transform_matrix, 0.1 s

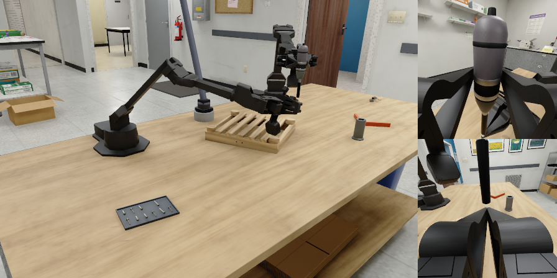R 505 39 189, -3 99 -13, 100 3 0, 0. L 507 45 331, 73 -68 0, -68 -73 0, 35. Camera 1199 -961 512, -71 59 -37, 64 77 0
right matrix: -0.003 1.000 -0.028 0.505 0.133 0.028 0.991 0.039 0.991 -0.001 -0.133 0.189; gripper: 0.000
left matrix: -0.003 -0.683 0.730 0.507 0.004 -0.730 -0.683 0.045 1.000 0.001 0.005 0.331; gripper: 0.035

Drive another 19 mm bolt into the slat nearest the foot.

right matrix: -0.002 1.000 -0.028 0.505 0.134 0.028 0.991 0.039 0.991 -0.002 -0.134 0.189
left matrix: -0.004 -0.683 0.730 0.507 0.004 -0.730 -0.683 0.045 1.000 0.000 0.006 0.331; gripper: 0.025
